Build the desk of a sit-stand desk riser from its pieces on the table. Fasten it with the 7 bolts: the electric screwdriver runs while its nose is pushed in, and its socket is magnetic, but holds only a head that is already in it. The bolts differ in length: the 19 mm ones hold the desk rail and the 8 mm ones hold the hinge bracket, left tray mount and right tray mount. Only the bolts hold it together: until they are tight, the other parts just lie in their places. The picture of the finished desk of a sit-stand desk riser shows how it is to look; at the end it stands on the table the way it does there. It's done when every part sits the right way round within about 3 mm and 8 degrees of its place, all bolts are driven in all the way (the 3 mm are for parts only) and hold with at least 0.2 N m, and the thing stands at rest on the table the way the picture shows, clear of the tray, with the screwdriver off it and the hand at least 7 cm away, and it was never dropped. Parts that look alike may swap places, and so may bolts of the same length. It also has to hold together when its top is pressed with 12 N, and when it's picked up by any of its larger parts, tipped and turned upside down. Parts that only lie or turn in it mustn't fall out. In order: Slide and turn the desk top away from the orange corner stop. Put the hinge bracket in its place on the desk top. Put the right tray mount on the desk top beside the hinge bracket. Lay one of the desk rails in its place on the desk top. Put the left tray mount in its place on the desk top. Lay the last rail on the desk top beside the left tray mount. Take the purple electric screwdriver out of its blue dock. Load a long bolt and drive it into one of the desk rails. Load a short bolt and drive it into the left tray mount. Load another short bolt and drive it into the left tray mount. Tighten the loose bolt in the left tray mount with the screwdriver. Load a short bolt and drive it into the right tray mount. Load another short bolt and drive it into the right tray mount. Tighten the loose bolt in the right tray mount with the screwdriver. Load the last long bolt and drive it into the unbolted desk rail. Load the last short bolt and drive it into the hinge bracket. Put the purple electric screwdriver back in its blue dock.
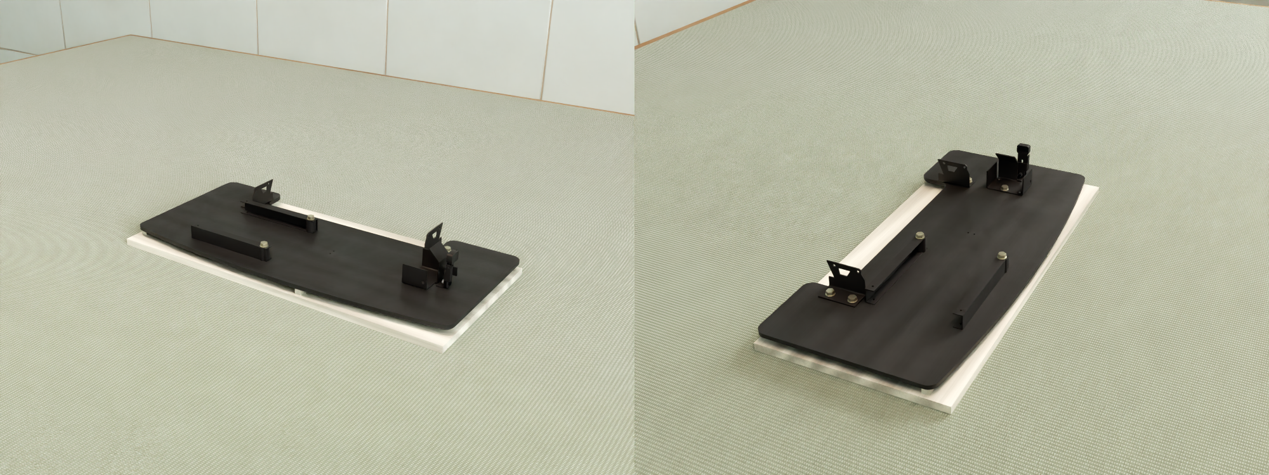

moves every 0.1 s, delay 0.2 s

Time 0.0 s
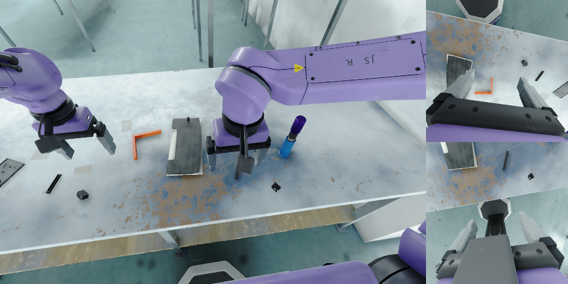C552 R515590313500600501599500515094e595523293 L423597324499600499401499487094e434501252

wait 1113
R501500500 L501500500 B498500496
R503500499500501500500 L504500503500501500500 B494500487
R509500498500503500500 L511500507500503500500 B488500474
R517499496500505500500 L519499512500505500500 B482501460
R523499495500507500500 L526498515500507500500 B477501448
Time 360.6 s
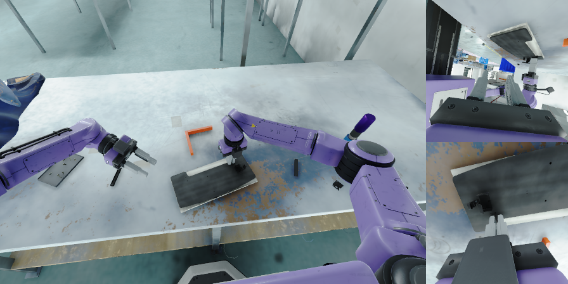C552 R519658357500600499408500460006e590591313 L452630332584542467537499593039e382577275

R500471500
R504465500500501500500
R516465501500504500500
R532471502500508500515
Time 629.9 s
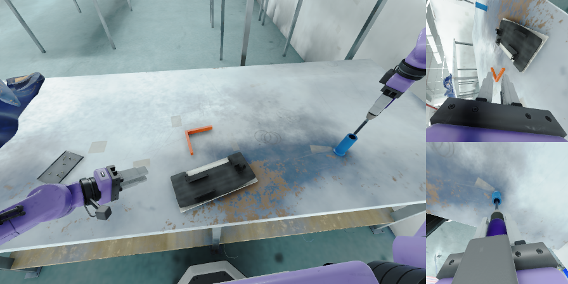C552 R639601374500600500578499562037e619562293 L450626324571543555466590474020e368573228

R442489471
R440496470
R438498469
R438499470
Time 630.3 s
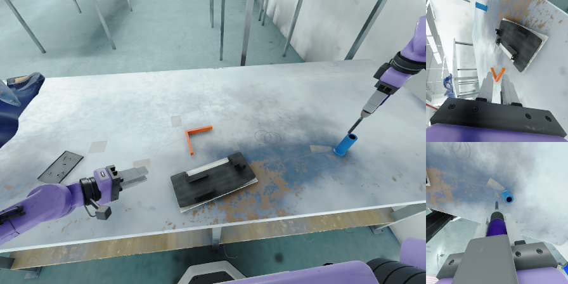C552 R624595367501600501578498562037e624561286 L450626324571543555466590474020e368573228

R437499470
R437498471
R436498471
R435499470
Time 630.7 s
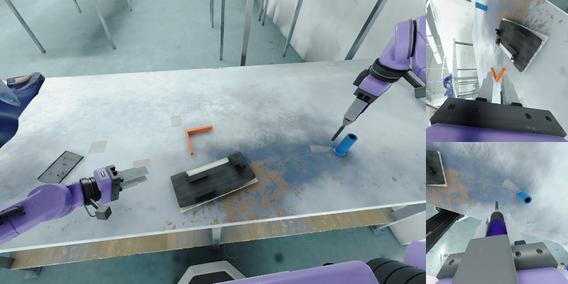C552 R608595359501600501578499562037e628563280 L450626324571543555466590474020e368573228

R435499469
R435500469
R436499470e494501512
R439498471
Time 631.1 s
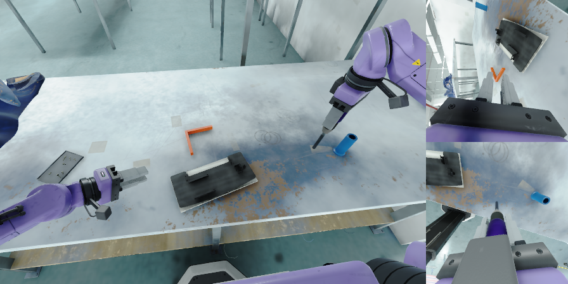C552 R588595351501600501578499562037e628563279 L450626324571543555466590474020e368573228

R445498473
R456498478
R469499484
R482499490
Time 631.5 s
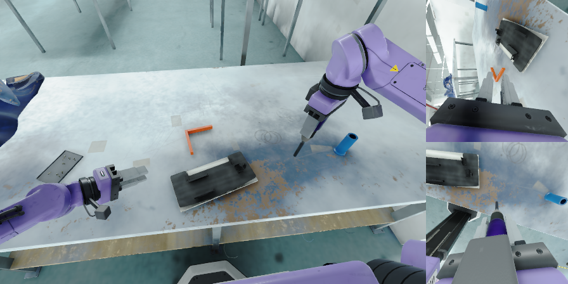C552 R568594341501600501578499562037e626562283 L450625324571543555466590474020e368573227

hold
hold
hold
hold
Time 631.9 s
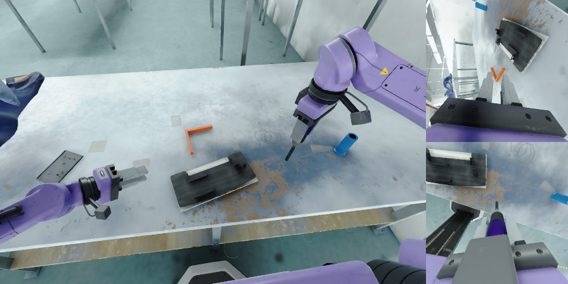C552 R562594338500600501578499562037e624561286 L450625324571543555466590474020e368573227

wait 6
B499500498
R503499498500501500500 L502500501500501500500 B496500491
R509499495500503500500 L508500503500502500500 B490500478
R518499490501505500500 L516499506500504500500 B484500465
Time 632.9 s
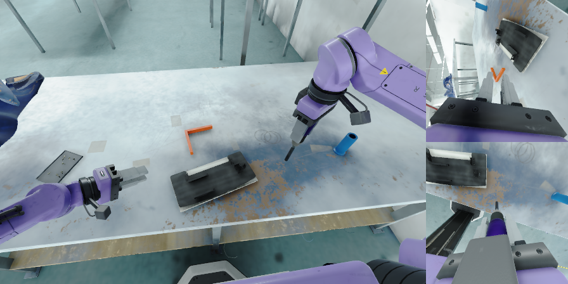C552 R562594338500600501578500562037e624561286 L450625324571543555466590474020e368573227

R525498485501506500500 L524498508500506500500 B479501453
R529498482500507500500 L527498509500507500500 B474501443
R528498482500507500500 L527499511500507500500 B470502435
R525499484500506500500 L524500509500506500500 B467502429
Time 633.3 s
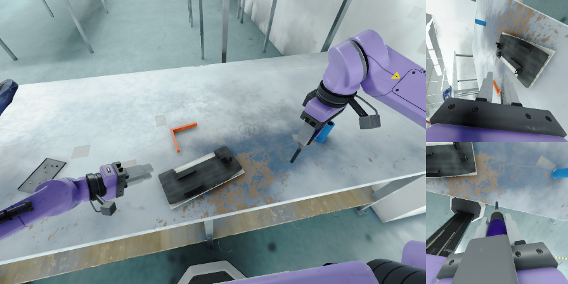C552 R566594336500600501581499559037e627562282 L454625326573543553465590475020e368576230

R521498485500505500500 L521499507501505500500 B465502424
R517499488500504500500 L517499505501504500500 B464502422
R512498491 L512499503501503500500e503504513 B464503421
R507498494500502500500 L507500502 B465503423
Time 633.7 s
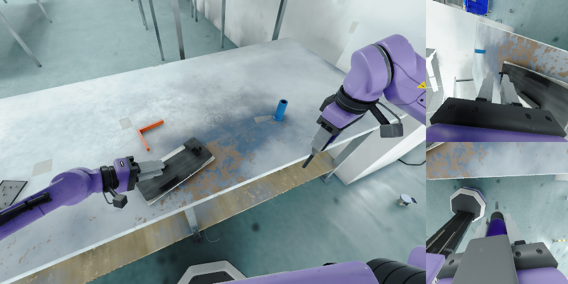C552 R575594331500600501585499553037e628565279 L462625330577543547463590478020e368584236

R501498498 L501500500 B467502429
R493499503500499499500 L494500498500499500500 B471502438
R486499507500497499500 L487500496500497500500 B475501445
R482499511500496499500 L482501495499496500500 B480501456
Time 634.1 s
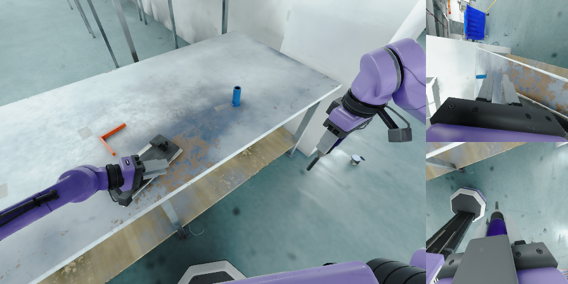C552 R577594329500600501586500551037e631566270 L465625331578543546463590479020e369585242

R478499513500495500500 L478501493499495500500 B485501467
R475499515500494500500 L475500492500494500500 B491501479
R472499517500493500500 L473500490500493500500 B496500493
R468499518500492500500 L470501488500492500500 B496500508
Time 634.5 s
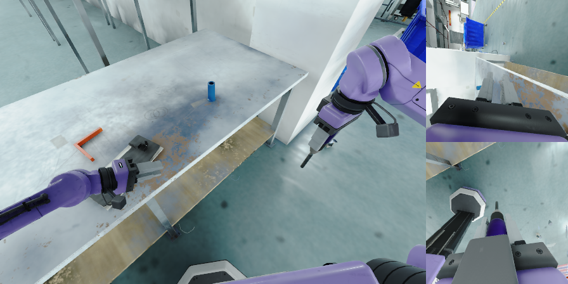C552 R572594332500600501584499555037e629565277 L459625329576543549464590477020e368582237

R465499519500492500500e482495533 L468501486500492500500 B491500521
R464499516500492500500 L468500483500492500500 B484500535
R464497513501491500500 L469499480501491500500 B478500548
R464497512501491501500 L470499480500491500500 B473499560
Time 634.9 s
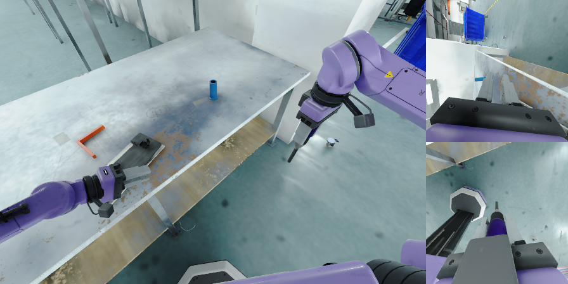C552 R562595337500600501579499561037e626562282 L451626324572543555466590474020e368575230

R465498512501492501500 L471499482500492500500 B470498569
R468499511500493500500 L473499484500493500500 B467498576
R473499509500494500500 L478499486500494500500 B464498579
R480498506500495500500 L485499488501495500500 B463497582
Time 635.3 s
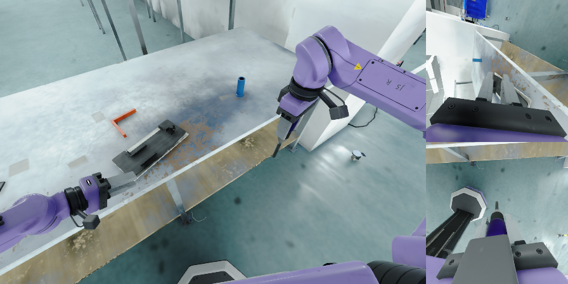C552 R553595342500600501574500568037e619561294 L442626320567543560468590471020e369566220

R487498503 L490499491e504500483 B463497582
R493498501501498500500 L495500495500498500500 B465497578
R502499500501500500500 L501500501500500500500 B468498570
R509500498500501501500 L507500505500502500500 B472498563
